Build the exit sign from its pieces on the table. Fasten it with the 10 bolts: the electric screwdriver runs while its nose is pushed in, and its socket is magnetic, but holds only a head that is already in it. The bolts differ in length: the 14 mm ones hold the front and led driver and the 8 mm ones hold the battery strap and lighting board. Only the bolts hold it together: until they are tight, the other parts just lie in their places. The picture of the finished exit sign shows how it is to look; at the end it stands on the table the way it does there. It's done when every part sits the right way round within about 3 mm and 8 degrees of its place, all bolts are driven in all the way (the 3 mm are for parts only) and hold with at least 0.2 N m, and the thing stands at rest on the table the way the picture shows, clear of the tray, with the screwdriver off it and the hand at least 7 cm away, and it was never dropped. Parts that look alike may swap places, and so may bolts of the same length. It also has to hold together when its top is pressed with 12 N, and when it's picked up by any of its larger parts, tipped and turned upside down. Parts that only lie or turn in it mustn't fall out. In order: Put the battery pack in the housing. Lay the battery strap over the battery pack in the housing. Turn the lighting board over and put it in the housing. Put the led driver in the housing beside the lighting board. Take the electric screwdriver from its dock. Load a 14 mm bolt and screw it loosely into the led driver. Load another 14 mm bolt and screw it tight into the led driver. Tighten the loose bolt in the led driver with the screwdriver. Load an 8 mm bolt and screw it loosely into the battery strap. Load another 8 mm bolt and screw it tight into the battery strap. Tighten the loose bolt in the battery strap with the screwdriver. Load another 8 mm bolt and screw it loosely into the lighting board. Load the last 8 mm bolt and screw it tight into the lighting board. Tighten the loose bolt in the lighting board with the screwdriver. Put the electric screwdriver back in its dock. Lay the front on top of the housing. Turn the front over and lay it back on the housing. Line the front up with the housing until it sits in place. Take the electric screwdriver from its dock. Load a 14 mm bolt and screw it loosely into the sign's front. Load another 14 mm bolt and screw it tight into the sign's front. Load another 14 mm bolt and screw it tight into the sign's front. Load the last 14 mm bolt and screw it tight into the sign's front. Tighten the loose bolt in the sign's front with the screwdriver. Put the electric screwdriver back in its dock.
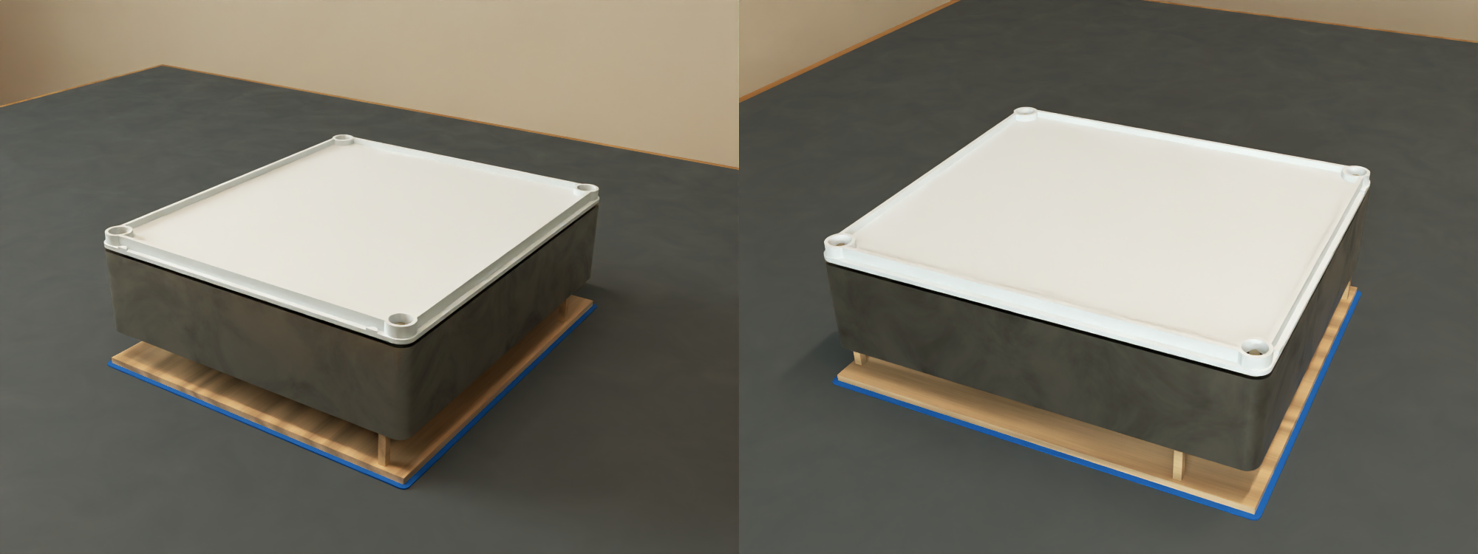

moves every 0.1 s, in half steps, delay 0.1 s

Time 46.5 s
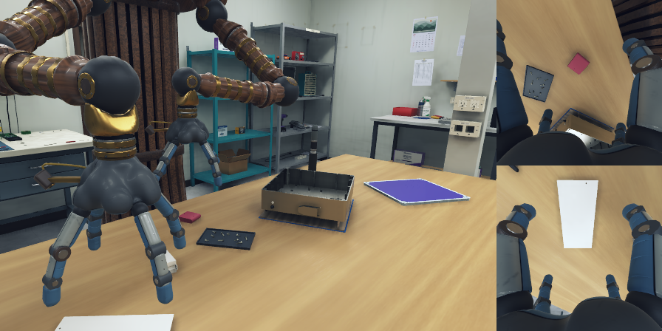C514 R453572371500600500566500575195t500390679i609500679m500609679r391500679e367488430 L456572499500600500414500551196t500610679i646500658m500390679r354500658e534509568

L502510502t500491500m500509500
L502524500t500488500m500512500
L500546498t500490500m500511500
L498564498t500493500m500511500e491518505
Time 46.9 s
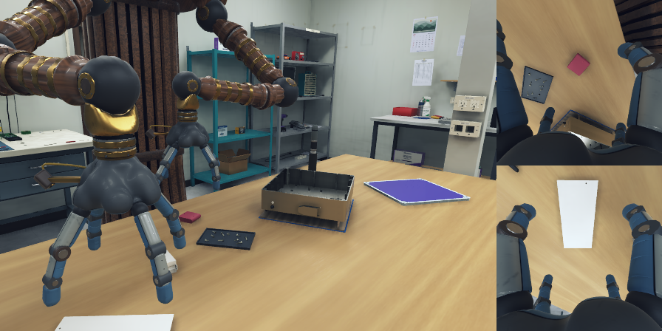C514 R452572371500600500566500575195t500390679i609500679m500609679r391500679e367488430 L456576499500600500414500551178t500599679i646500658m500401679r354500658e534510568

L498572500t500495500m500511500
L502572498t500495500m500511500
L502562500t500494500m500511500
L500550502t500493500m500511500e491510505
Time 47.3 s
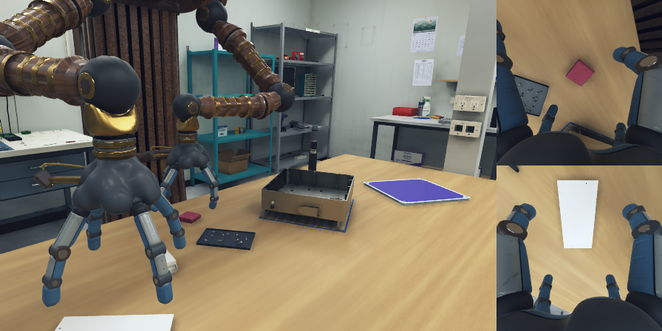C514 R452572370500600500566500575195t500390679i609500679m500609679r391500679e367489430 L456592498500600501414500551157t500591679i646500658m500414679r354500658e531515570

L498532502t500492500m500511500
L497518504t500492500m500512500
Lt500492500m500512500
Lt500492500m500512500
